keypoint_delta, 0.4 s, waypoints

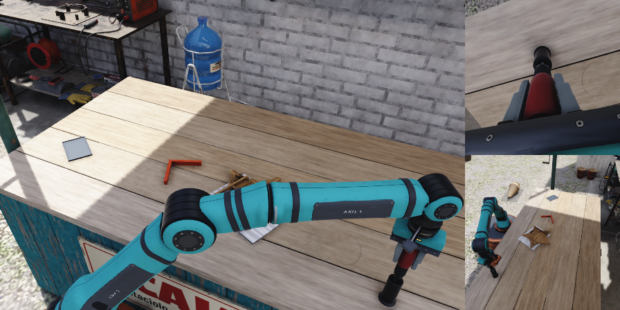R 460 795 606, -1 100 0, -88 -1 48, 34. Base. Camera 1732, 1 61 79, 100 -2 0

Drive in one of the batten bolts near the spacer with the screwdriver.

R501402506491499506508499497 B500500500
